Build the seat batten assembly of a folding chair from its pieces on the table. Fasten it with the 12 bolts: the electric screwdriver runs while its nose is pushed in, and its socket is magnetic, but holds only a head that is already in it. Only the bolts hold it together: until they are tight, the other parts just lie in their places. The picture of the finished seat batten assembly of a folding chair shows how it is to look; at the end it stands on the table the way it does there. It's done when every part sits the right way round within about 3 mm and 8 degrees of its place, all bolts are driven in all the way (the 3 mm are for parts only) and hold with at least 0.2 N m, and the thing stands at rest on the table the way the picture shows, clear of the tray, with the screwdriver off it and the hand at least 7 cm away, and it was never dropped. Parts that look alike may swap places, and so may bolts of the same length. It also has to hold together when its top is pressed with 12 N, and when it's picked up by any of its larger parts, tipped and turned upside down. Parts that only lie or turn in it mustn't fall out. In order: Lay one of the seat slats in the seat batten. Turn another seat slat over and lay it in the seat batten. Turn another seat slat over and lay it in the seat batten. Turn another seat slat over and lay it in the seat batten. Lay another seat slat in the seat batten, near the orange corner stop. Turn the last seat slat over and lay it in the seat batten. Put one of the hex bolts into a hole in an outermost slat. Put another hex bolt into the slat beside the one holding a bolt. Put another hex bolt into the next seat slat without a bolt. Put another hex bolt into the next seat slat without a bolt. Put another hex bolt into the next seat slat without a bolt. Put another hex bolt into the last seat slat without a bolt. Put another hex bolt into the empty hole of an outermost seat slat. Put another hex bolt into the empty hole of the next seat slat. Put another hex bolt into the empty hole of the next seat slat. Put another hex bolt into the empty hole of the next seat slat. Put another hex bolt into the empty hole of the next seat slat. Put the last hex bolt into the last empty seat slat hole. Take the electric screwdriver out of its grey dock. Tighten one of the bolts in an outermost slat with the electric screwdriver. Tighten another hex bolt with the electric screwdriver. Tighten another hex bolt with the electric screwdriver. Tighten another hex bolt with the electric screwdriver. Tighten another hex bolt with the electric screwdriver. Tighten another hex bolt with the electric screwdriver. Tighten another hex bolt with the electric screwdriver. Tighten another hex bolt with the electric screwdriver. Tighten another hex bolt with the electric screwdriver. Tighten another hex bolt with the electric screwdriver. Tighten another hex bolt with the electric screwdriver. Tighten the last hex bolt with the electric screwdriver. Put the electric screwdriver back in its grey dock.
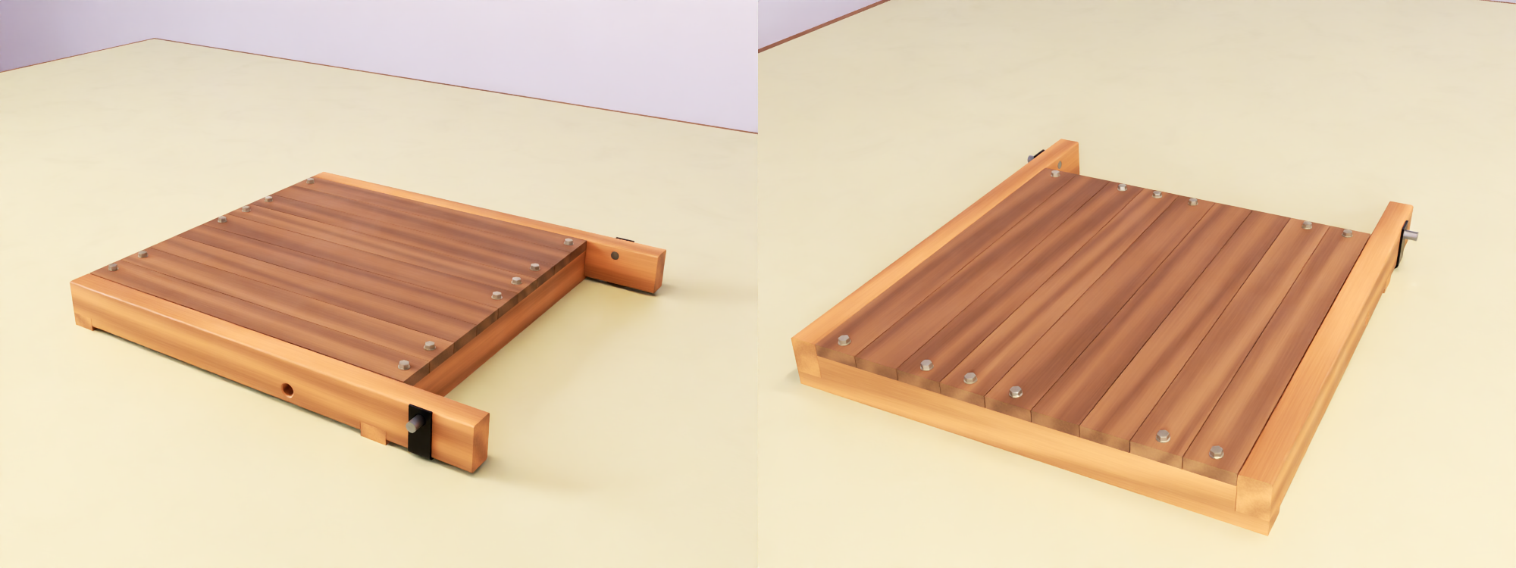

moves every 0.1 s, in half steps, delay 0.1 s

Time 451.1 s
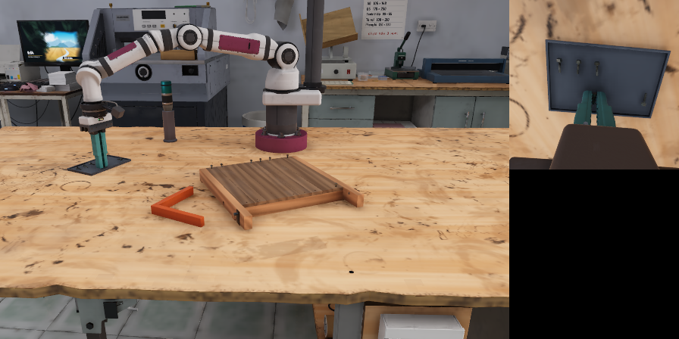C519 R397596533501600500549500587006

R535444488500498500500
R563450481500496500500
R586470476502494499500
R601488470502494499500
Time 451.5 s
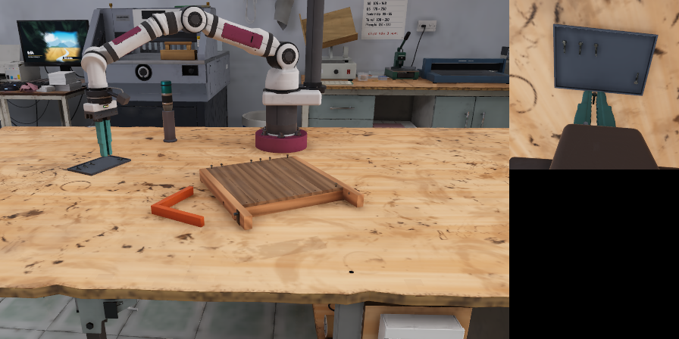C519 R403586531500600500548500588006

R605496470501494497500
R605496470501494497500
R607496468501494497500
R607496468501494497500
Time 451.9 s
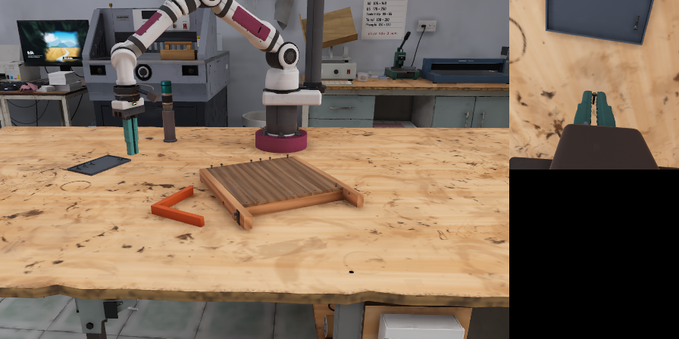C519 R424584524499600500544500590006

R607496468501494497500
R605496470501494497500
R605498470499494498500
R605498470498494497500
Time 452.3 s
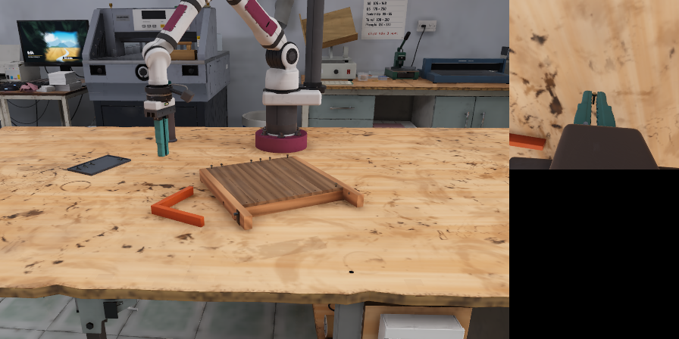C519 R446583518499600501540500592006

R607496468500494496500
R607496468501494497500
R604498468501494497500
R605498470501494497500
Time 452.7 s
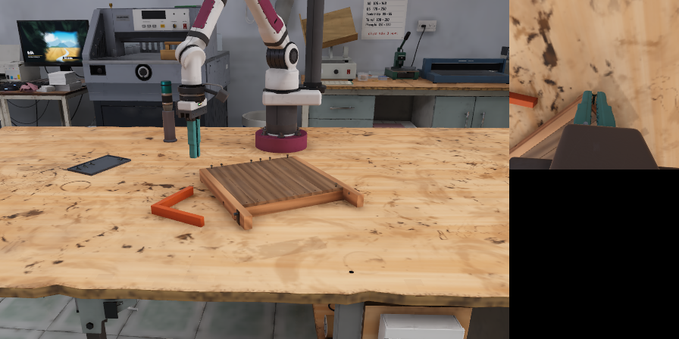C519 R468583511499600501536500593006

R605498470498494497500
R595504471498494497500
R568524478
R539538488501498497500
